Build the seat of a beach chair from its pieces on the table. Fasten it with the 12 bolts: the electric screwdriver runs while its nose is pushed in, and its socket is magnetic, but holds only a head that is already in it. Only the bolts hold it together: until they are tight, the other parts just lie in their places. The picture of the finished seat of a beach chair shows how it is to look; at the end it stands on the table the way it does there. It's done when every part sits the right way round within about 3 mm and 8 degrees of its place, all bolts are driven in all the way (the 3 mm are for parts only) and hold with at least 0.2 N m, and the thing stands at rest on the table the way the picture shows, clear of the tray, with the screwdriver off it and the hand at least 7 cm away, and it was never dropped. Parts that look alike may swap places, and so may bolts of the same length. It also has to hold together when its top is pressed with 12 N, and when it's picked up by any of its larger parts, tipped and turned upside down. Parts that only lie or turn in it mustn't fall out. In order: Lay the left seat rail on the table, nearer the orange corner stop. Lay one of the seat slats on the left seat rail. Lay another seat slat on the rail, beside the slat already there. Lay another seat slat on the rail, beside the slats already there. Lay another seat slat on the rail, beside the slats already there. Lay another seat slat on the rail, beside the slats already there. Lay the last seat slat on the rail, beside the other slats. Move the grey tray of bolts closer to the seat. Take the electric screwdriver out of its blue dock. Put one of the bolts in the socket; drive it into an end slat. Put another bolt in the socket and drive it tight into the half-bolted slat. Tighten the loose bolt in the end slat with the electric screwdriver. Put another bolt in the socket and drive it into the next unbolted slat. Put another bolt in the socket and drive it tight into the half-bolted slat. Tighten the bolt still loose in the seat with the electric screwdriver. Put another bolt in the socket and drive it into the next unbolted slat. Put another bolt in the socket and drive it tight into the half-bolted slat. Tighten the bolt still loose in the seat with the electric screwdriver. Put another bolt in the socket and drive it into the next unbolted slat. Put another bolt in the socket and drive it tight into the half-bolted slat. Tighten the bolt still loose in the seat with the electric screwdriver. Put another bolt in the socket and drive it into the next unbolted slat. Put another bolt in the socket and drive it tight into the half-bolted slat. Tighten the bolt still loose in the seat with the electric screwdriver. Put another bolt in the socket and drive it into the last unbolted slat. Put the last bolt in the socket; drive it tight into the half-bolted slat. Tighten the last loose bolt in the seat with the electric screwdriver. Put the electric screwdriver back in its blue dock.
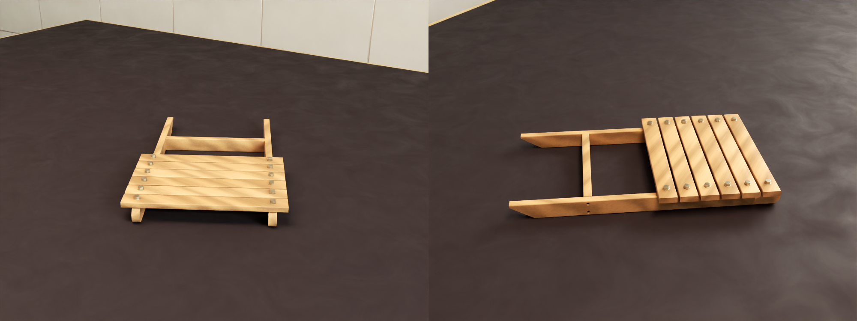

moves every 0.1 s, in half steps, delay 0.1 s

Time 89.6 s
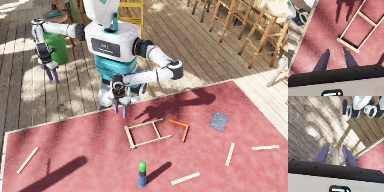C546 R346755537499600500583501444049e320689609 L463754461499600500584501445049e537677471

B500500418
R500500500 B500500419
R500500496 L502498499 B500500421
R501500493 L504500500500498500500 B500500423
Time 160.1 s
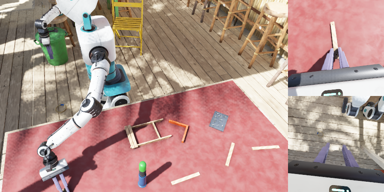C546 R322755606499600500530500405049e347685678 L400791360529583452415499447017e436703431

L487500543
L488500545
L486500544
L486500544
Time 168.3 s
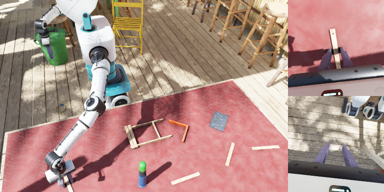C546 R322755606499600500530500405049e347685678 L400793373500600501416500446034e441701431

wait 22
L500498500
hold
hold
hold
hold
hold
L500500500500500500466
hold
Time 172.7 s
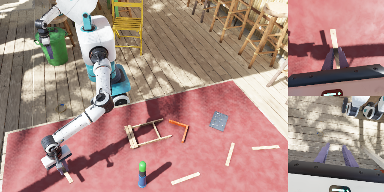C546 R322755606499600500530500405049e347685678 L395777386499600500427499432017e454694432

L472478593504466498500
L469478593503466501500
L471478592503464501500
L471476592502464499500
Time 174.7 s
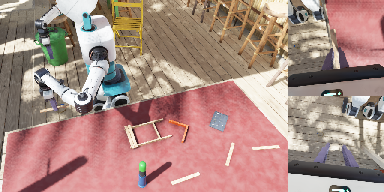C546 R322755606499600500530500405049e347685678 L366754474499600499532500405017e428695431

hold
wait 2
B492500500
B478500500
B463500500
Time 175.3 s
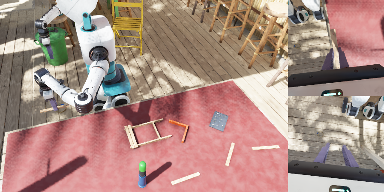C546 R322755606500600500530500405049e348685678 L367754474499600500532500405017e429695431

B454500500
B454500500
B462500500
L497502499 B478500500
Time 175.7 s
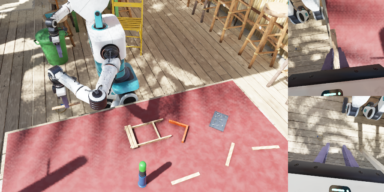C546 R340755612499600500530500405049e365685684 L385754480499600500532500405017e446695437

B494500501
R494502494 L498504496501500497500 B502500506
R494502489500498500500 L505502493501498497500 B502500512
R496500484500496500500 L517500489500496500500 B501500519
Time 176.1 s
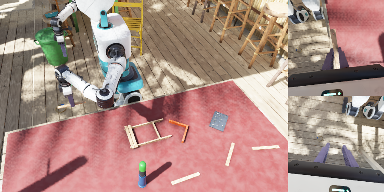C546 R345755613499600500531500405049e370685685 L391754481499600500532500405017e453695439

R496498480500494500500 L521498488500494500500 B500500526
R494500476500494500500 L518500488500494500500 B499500532
R494502476500494500500 L521500488500494500500 B499500538
R496500480500494500500 L522500490500494500500 B500500544
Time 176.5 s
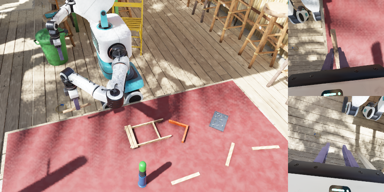C546 R342755600499600500541500409049e359685674 L402754474500600500543500410017e468694439

R497500479500494500500 L520500491500494500500 B500500550
R497500479500494500500 L518500490 B500500555
R497498479 L518500492500496500500 B500500560
R498498480500496500500 L519500494500494500500 B500500564
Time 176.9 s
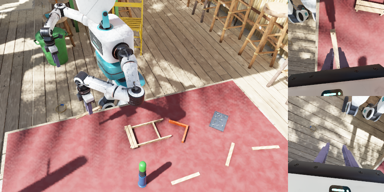C546 R339755577500600500558500419049e343684653 L422754466499600500559500420017e494694443

R502500483500496500500 L519500497 B500500568
R503500485498496501500 L517500498499496498500 B500500572
R501500486498496501500 L515500498 B500500576
R502500487500496500500 L513500499500496500500 B500500578
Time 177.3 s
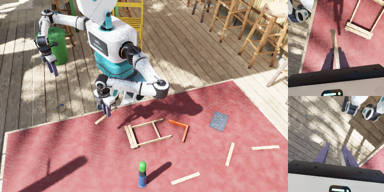C546 R343755549500600500576500435049e329684624 L450754461500600499577500436017e525693456

R503500489 L512500500 B500500580
R504500491500498500500 L507500501 B500500581
R503500494 L505500502502498499500 B500500582
L504500500 B500500583
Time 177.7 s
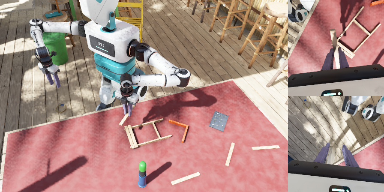C546 R354755520500600500591500458049e321684589 L481754464500600499591500459017e555693479

R502500499498498501500 L504500500 B500500583
R502500499 B500500582
R500500500 L498500501 B500500580
R496500502500502500500 L496500497 B500500579
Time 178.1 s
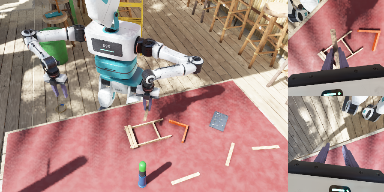C546 R372755496500600500599500483049e323684554 L510754474500600500599500484017e577693508

R496500505 L496500497 B500500577
R496500505500502500500 L494500497500502500500 B500500574
R494500506 L493500495 B500500570
R489500506500502500500 L492500493499504498500 B500500567
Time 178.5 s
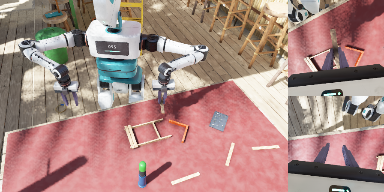C546 R393755479500600500600500506049e331684524 L532754489500600500600500508017e589693538

R488500507500504500500 L491500491 B500500563
R488500507500504500500 L490500490500504500500 B500500558
R486500508500504500500 L489500488500504500500 B500500552
R483500507500504500500 L488498486500504500500 B500500547
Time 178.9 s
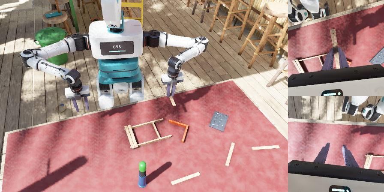C546 R411755470500600500597500523049e342684502 L546754504501600500597500524017e594693561

R481500506500504500500 L488498486500504500500 B500500541
R482500508500506500500 L487500484500506500500 B500500536
R482500508500506500500 L489500483500506500500 B500500529
R479500507500506500500 L488500482500504500500e497494479 B500500523
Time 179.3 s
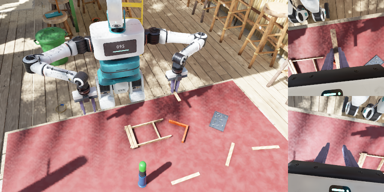C546 R421755466500600500595500532049e349685491 L552754513501600500594500533017e594694574

R476500506500506500500e481498520 L487500480500504500500 B500500516
R477502508500506500500 L485502481500506500500e497500474 B500500509
R477500508500506500500e481510520 L487500480500506500500 B502500503
R481496506 L489498481498506501500e497494479 B512500500
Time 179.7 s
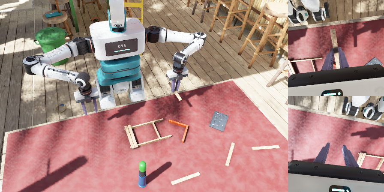C546 R422755466499600500595501532049e350684489 L553754514500600500594500535017e594695576

R485502506500502500500 L491500487500504500500 B525500500
R495500498500502500500 L496500489500502500500 B534500500
R499504498 B531500500
R498500501 L497500499 B518500500
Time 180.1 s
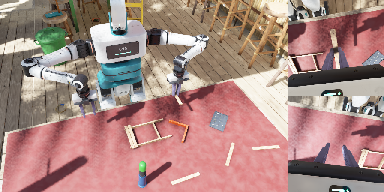C546 R422755458500600499595500530049e350685483 L554754502501600499595500532017e597694564

R496498505
hold
hold
hold
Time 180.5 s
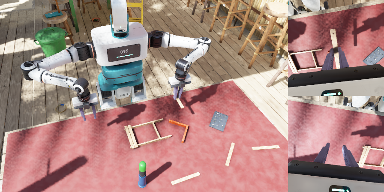C546 R423755454500600499595500530049e351685479 L555754498500600499595500532017e598694559

hold
hold
hold
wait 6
R507498501502500495500 L494498497498500505500
